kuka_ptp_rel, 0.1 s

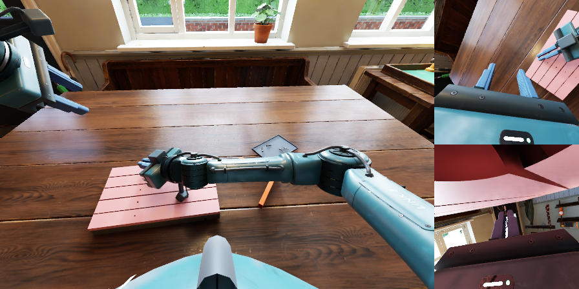R joints 69 7 -94 95 13 -34 -117, 455 215 65, 46 80 -38, -86 50 1, 6. L joints 95 76 -64 124 -96 84 -22, 452 298 277, 63 -11 -77, -74 -38 -56, 48. Torso joints 274. Base. Head 0 42. Camera 113 0 448, 74 0 -67, 0 -100 0

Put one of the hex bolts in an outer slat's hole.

R: PTP_REL {A1 -0.14, A2 0.07, A3 -0.02, A4 0.00, A5 -0.17, A6 0.07, A7 0.02}
R: GRIP(0.0)
